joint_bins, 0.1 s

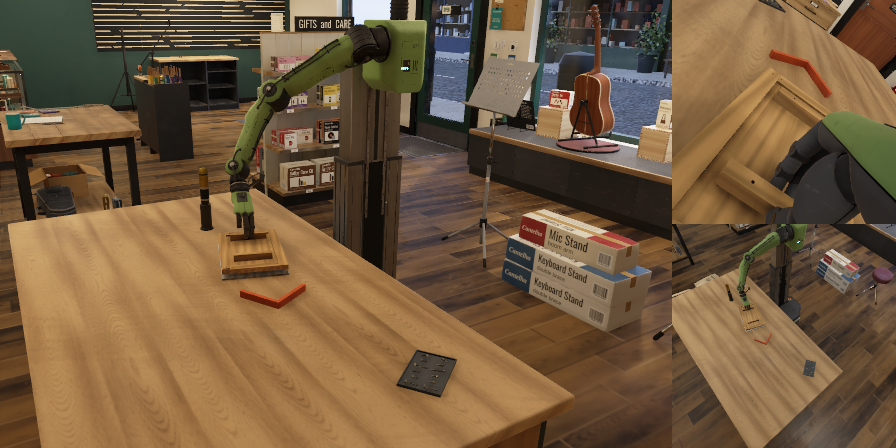R joints -44 51 49 29 64, 100 -614 53, 3 0 -100, 96 -29 3, 11, tips 15 33 124, 23 60 125, 6 60 126, -10 43 56. Torso joints 864. Base. Camera 1807 -1291 750, -81 48 -34, 51 86 1

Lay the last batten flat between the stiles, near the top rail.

128 128 128 128 128 0 128 128 128 128 128 128 128 128 128 128 128 128 128 128 128 128
